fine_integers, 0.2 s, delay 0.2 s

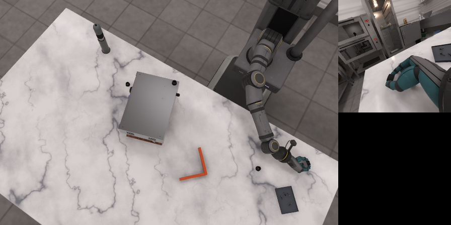R 494 446 782, -64 64 -43, 71 70 -1, 10, tips 13 23 105, 13 53 105, 6 37 54. Base. Camera 994 -10 2072, -27 -17 -95, -54 84 0
49398,44614,78176,-7917,-18861,-4945,953,1257,2306,10451,1301,5306,10523,574,3733,5448,0,0,0

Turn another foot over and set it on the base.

49582,44259,77514,-7816,-18662,-5045,0,1329,3011,10321,1395,4634,10333,572,3742,5450,-2,13,0
